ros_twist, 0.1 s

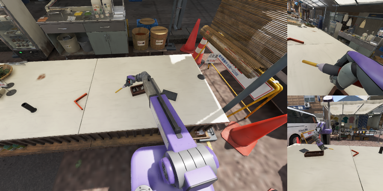R 742 251 862, -8 41 -91, 82 54 17, 8, tips 14 35 121, 21 61 122, 4 55 121, -12 55 120, -27 57 107. Base. Head -5 54. Camera 30 165 1653, 58 -5 -81, -9 -100 0

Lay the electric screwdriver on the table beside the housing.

twist: {linear: {x: -0.064, y: 0.108, z: -0.115}, angular: {x: 0.30, y: 0.01, z: -0.28}}
gripper: {position: 0.000}
thumb: {thumb_x: 0.000, thumb_y: 0.000, thumb_z: 0.000}
index: {index_x: 0.000, index_y: 0.000, index_z: 0.000}
middle: {middle_x: 0.000, middle_y: 0.000, middle_z: 0.000}
ring: {ring_x: 0.000, ring_y: 0.000, ring_z: 0.000}
little: {little_x: 0.000, little_y: 0.000, little_z: 0.000}
cmd_vel: {linear: {x: 0.000, y: 0.000}, angular: {z: 0.00}}
head: {pan: 0.00, tilt: 0.00}
